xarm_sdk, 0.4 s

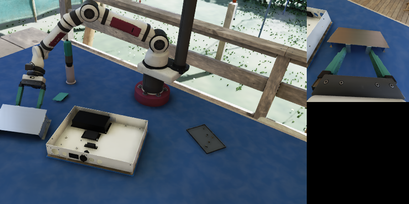R 469 -291 54, 66 36 -66, 48 -88 -1, 72. Camera 969 546 768, -71 -39 -58, -54 84 9
arm.set_servo_cartesian([469.1, -291.4, 54.4, -179.4, -48.7, 27.9])
arm.set_gripper_position(760)

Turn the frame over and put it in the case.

arm.set_servo_cartesian([461.7, -295.7, 34.8, -179.1, -39.7, 27.2])
arm.set_gripper_position(701)
